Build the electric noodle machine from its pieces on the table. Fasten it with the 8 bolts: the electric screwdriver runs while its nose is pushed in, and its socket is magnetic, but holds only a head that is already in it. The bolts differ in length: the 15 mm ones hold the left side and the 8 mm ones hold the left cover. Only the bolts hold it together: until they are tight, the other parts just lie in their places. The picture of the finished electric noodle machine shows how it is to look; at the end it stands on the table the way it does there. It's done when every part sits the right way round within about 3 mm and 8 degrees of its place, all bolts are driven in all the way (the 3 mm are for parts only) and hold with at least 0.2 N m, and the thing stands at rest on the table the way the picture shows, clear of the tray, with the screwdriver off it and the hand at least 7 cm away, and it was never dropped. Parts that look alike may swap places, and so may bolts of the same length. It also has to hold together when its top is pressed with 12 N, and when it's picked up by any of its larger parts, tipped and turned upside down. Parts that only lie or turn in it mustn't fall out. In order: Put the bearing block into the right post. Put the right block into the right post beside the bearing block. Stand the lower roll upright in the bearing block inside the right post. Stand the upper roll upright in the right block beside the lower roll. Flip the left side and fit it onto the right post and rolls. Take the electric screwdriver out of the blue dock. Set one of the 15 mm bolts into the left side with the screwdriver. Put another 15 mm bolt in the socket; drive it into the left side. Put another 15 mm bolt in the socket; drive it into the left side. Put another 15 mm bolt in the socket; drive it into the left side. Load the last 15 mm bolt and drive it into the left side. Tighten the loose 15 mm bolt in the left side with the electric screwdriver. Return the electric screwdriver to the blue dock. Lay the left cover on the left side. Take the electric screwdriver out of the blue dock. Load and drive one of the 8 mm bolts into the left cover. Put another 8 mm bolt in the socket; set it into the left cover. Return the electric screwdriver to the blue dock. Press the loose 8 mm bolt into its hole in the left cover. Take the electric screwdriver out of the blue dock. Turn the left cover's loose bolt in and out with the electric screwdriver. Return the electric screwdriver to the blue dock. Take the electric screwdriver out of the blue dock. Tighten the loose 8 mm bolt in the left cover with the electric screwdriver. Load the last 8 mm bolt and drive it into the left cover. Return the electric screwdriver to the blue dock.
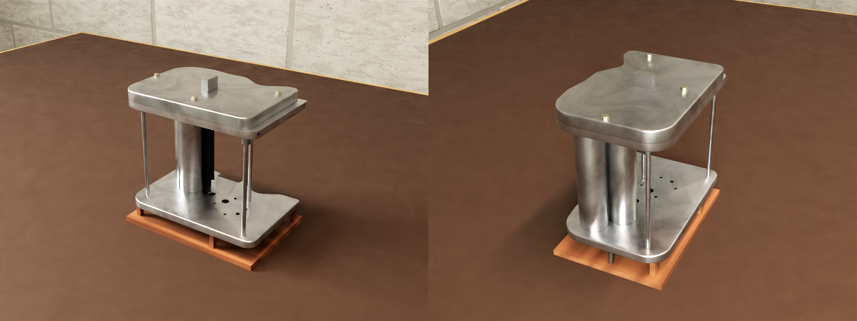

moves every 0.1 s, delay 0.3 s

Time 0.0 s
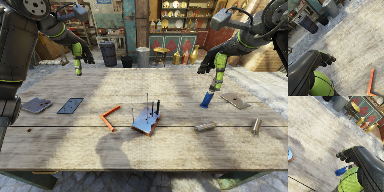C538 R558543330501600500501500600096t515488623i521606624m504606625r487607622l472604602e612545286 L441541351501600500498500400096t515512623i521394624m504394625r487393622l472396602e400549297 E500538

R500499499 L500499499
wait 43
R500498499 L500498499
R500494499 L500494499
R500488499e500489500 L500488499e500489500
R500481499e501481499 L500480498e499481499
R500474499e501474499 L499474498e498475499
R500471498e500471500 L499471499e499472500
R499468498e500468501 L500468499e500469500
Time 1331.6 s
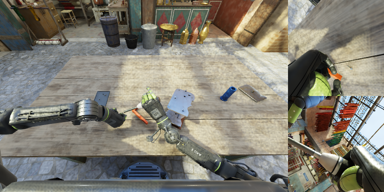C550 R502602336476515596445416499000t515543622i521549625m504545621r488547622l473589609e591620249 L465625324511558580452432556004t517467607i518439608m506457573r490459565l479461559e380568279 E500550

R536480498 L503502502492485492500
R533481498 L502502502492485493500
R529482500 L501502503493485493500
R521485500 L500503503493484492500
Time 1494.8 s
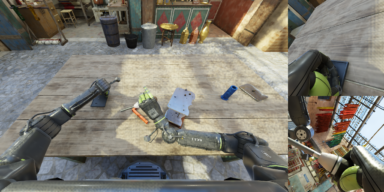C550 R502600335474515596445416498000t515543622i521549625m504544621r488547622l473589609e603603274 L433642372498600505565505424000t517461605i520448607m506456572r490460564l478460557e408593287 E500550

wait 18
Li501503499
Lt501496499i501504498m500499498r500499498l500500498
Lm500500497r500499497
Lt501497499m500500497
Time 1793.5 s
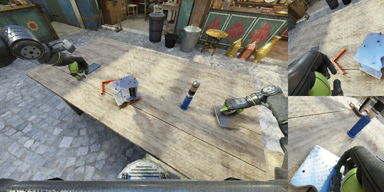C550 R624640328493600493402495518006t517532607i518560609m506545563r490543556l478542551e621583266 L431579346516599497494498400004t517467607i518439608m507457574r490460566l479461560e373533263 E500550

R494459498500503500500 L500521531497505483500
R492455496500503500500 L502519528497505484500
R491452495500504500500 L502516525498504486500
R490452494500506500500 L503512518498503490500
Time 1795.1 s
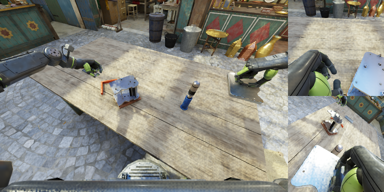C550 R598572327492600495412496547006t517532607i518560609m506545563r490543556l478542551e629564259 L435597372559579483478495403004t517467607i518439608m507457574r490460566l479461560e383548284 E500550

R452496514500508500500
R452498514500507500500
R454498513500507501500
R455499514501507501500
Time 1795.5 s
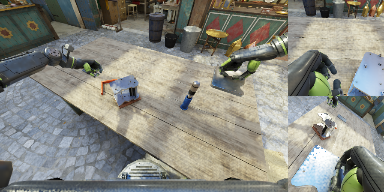C550 R581568331492600495417496556006t517532607i518560609m506545563r490543556l478542551e627565266 L435597372559579483478495403004t517467607i518439608m507457574r490460566l479461560e383548284 E500550

R454500515501507500500
R454502516500507500500
R454505518500507500500e476500528
R455510519501507500500
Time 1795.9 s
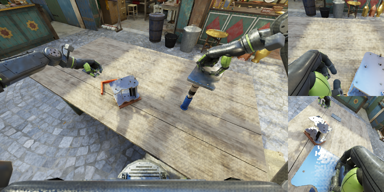C550 R561566337491600496424496565006t517532607i518560609m506545563r490543556l478542551e619566278 L435595373559579483477495403004t517467607i518439608m507457574r490460566l479461560e382546285 E500550

R456513518501507500500
R457517516500507500500
R459518515501507501500
R461520515501507501500
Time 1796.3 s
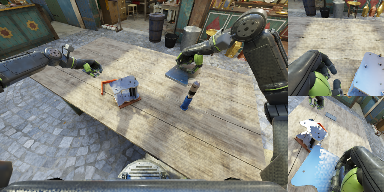C550 R541569345491600497431496572006t517532607i518560609m506545563r490543556l478542551e608567290 L435595373559579483477495403004t517467607i518439608m507457574r490460566l479461560e382546285 E500550

R462521516500507500500
R466525519500507500500t501504498
R471528521501506500500
R479530520501506500500t501504497
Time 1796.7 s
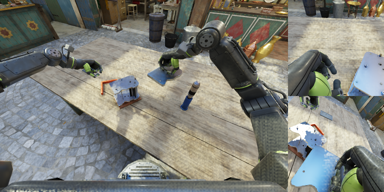C550 R523577353490600498439496579006t517532607i518560609m506545563r490543556l478542551e597570298 L435595373559579483477495403004t517467607i518439608m507457574r490460566l479461560e382546285 E500550

R486528517501505500500
R492521513500504500500
R496513509
R499506504
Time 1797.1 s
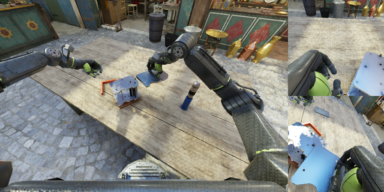C550 R510589362491600499446496584006t517532607i518560609m506545563r490543556l478542551e586574303 L435596373559579483477495403004t517467607i518439608m507457574r490460566l479461560e382546285 E500550

R500502500
R501499499501501501500
hold
hold
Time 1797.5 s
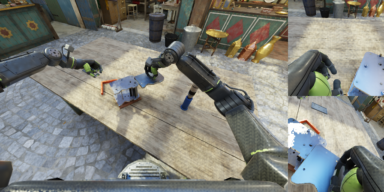C550 R507595366491600498449497586006t518532607i518560609m506545563r490543556l478542551e582577304 L435595373559579483477495403004t517467607i518439608m507457574r490460566l479461560e382546285 E500550

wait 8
Rt499504498
hold
hold
hold
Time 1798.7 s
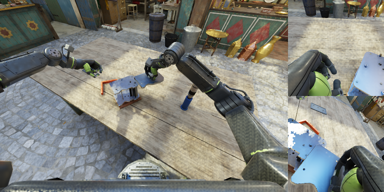C550 R507596366490600499450496586006t518532607i518560609m506545563r490543556l478542551e582577304 L435595373559579483477495403004t517467607i518439608m507457574r490460566l479461560e382546285 E500550

hold
hold
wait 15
Rt501504498
hold
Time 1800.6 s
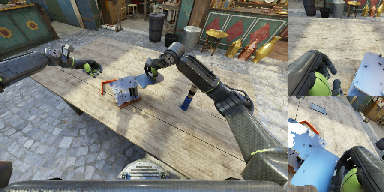C550 R507596366490600499450496586006t517532607i518560609m506545563r490543556l478542551e582577304 L435595373559579483477495403004t517467607i518439608m507457574r490460566l479461560e382546285 E500550

hold
hold
Rt500504497
hold
hold
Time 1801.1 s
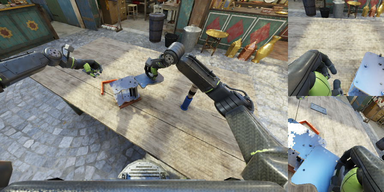C550 R507596366490600499450496586006t517532607i518560609m506545563r490543556l478542551e582577304 L435595373559579483477495403004t517467607i518439608m507457574r490460566l479461560e382546285 E500550

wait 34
R499499499
R496499499
R490499500
R483500501
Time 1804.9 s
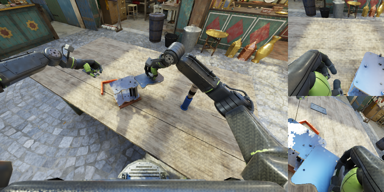C550 R507596366490600499450496586006t517532607i518560609m506545563r490543556l478542551e582577304 L435595373559579483477495403004t517467607i518439608m507457574r490460566l479461560e382546285 E500550

R477501500501501500500
R472501499
R470501498501501500500
R469501498501501500500
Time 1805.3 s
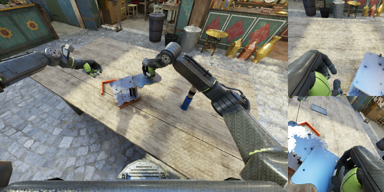C550 R502596367490599499450496586006t517532607i518560609m506545563r490543556l478542551e578577305 L435595373559579483477495403004t517467607i518439608m507457574r490460566l479461560e382546285 E500550

R469501499502501500500
R468501499502501500500e474495506
R469501499
R472501499501501500500
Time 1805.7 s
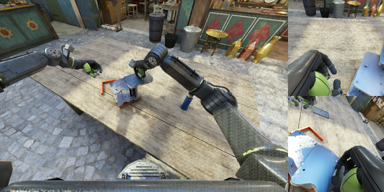C550 R490597367490600500451495587006t517532607i518560609m506545563r490543556l478542551e569577308 L435595373559579483477495403004t517467607i518439608m507457574r490460566l479461560e382546285 E500550

R477502499501501500500
R483504500
R490506500
R496508499t499503498
